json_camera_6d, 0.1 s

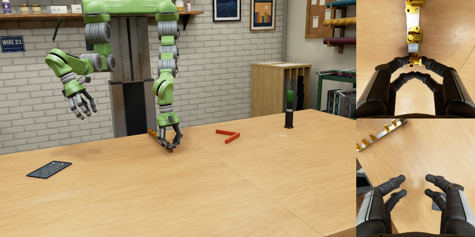R -385 -23 1325, 46 87 15, -15 25 -96, 41, tips 19 -29 146, 18 29 146, -18 28 147, -18 -29 147. L -28 119 1359, 15 98 12, 92 -18 34, 15, tips 19 15 146, 18 -16 146, -18 -6 143, -18 5 142. Base. Camera 1242, -5 -97 -25
{"right": {"position": [-0.385, -0.023, 1.325], "rotation": [0.875, -0.417, -0.243, -0.148, 0.247, -0.958], "gripper": 0.041, "thumb": [0.019, -0.029, 0.146], "index": [0.018, 0.029, 0.146], "middle": [-0.018, 0.028, 0.147], "ring": [-0.018, -0.029, 0.147]}, "left": {"position": [-0.028, 0.119, 1.359], "rotation": [-0.360, -0.063, 0.931, 0.922, -0.180, 0.344], "gripper": 0.015, "thumb": [0.019, 0.015, 0.146], "index": [0.018, -0.016, 0.146], "middle": [-0.018, -0.006, 0.143], "ring": [-0.018, 0.005, 0.142]}, "base": [0.000, 0.000, 0.000]}

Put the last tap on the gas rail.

{"right": {"position": [-0.385, -0.023, 1.324], "rotation": [0.876, -0.417, -0.243, -0.148, 0.247, -0.958], "gripper": 0.042, "thumb": [0.019, -0.029, 0.146], "index": [0.018, 0.029, 0.146], "middle": [-0.018, 0.029, 0.147], "ring": [-0.018, -0.029, 0.146]}, "left": {"position": [-0.029, 0.117, 1.360], "rotation": [-0.365, -0.055, 0.929, 0.921, -0.169, 0.351], "gripper": 0.000, "thumb": [0.019, -0.002, 0.139], "index": [0.019, 0.008, 0.135], "middle": [-0.018, 0.005, 0.137], "ring": [-0.018, -0.007, 0.137]}, "base": [0.000, 0.000, 0.000]}
